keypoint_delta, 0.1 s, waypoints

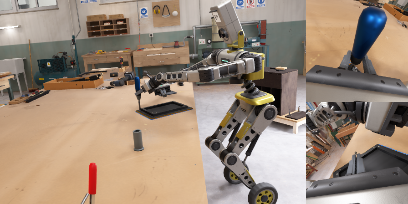R 41 422 1724, 13 20 -97, -98 16 -10, 2. L -129 395 1725, -77 50 39, 45 0 89, 34. Base. Camera 521, -2 26 97, 100 8 0

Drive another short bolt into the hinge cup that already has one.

R497506480504487498495480496 L500505500496501491505501509 B500500500
